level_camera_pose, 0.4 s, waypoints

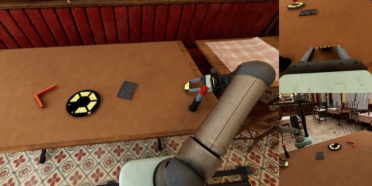R 348 616 575, -82 51 25, 29 0 96, 77. Base. Camera 652, 0 77 64, 100 0 0
R587654394418551525529500596077 B500500500

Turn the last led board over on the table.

R590655393423559524529500596074
